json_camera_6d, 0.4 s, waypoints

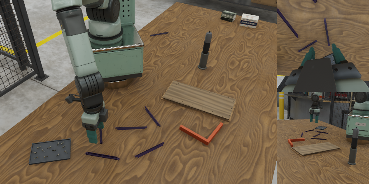R -151 146 920, -1 76 65, -21 63 -75, 60. Camera 809, 1 -76 -65
{"arm": {"position": [-0.151, 0.146, 0.920], "rotation": [0.978, 0.145, -0.154, -0.211, 0.630, -0.748], "gripper": 0.060}}

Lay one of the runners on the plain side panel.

{"arm": {"position": [-0.183, 0.154, 0.912], "rotation": [0.978, 0.143, -0.150, -0.207, 0.632, -0.747], "gripper": 0.060}}
